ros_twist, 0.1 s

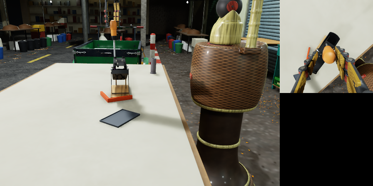R 652 -31 367, -1 0 -100, -71 -71 1, 51. Base. Camera 454 1289 400, 3 -95 -31, -100 -3 1

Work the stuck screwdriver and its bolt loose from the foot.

twist: {linear: {x: -0.001, y: 0.004, z: 0.000}, angular: {x: -0.01, y: 0.03, z: 0.40}}
gripper: {position: 0.050}
cmd_vel: {linear: {x: 0.000, y: 0.000}, angular: {z: 0.00}}
